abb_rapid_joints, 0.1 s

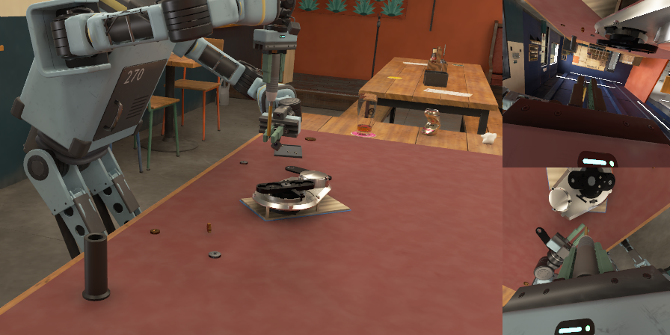R joints 127 16 -84 86 101 -100 102, 501 -33 319, 0 1 -100, -51 -86 0, 31. L joints 78 33 -72 90 139 -38 96, 502 -22 156, 0 -99 -17, 100 0 0, 11. Torso joints 424. Base. Camera 906 -1508 532, -28 92 -29, 95 31 6
T_ROB_R: MoveAbsJ [126.6,15.5,-83.9,85.8,101.2,-99.6,102.4], vmax, fine, tool0;
T_ROB_R: g_MoveTo 31.2;
T_ROB_L: MoveAbsJ [77.7,33.3,-72.1,90.2,138.7,-37.6,96.2], vmax, fine, tool0;
T_ROB_L: g_MoveTo 10.9;
Set_torso [424.1];
Set_base [0.0,0.0,0.0];

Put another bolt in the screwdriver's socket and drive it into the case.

T_ROB_R: MoveAbsJ [126.7,15.5,-83.8,85.8,101.2,-99.7,102.4], vmax, fine, tool0;
T_ROB_R: g_MoveTo 0.3;
T_ROB_L: MoveAbsJ [77.6,33.6,-72.0,90.4,138.7,-37.5,96.1], vmax, fine, tool0;
T_ROB_L: g_MoveTo 16.9;
Set_base [0.0,-0.1,0.0];
